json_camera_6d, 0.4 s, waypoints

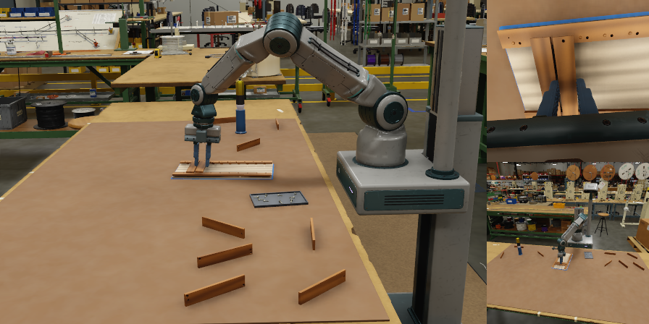R -134 1 1822, -5 96 28, 100 7 -5, 24. Base. Camera 547, -2 -96 -28
{"arm": {"position": [-0.134, 0.001, 1.822], "rotation": [0.072, -0.279, 0.958, 0.996, 0.071, -0.054], "gripper": 0.024}, "base": [0.000, 0.000, 0.000]}

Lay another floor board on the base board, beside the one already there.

{"arm": {"position": [-0.134, 0.001, 1.822], "rotation": [0.072, -0.279, 0.958, 0.996, 0.071, -0.054], "gripper": 0.039}, "base": [0.000, 0.000, 0.000]}
